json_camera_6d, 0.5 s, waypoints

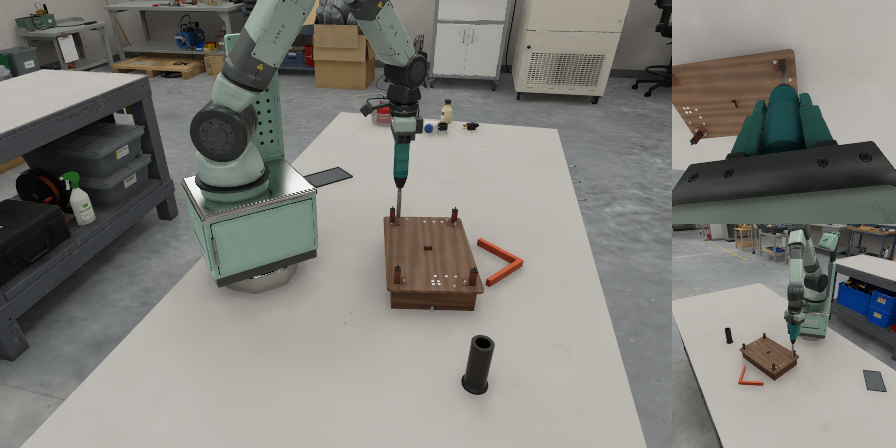R 161 -153 1133, 3 86 51, 1 -51 86, 36. Camera 697, -2 -85 -52
{"arm": {"position": [0.161, -0.153, 1.133], "rotation": [-1.000, 0.016, 0.024, 0.012, -0.508, 0.861], "gripper": 0.036}}

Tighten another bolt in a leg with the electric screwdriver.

{"arm": {"position": [0.161, -0.149, 1.135], "rotation": [-1.000, 0.016, 0.024, 0.012, -0.508, 0.861], "gripper": 0.000}}
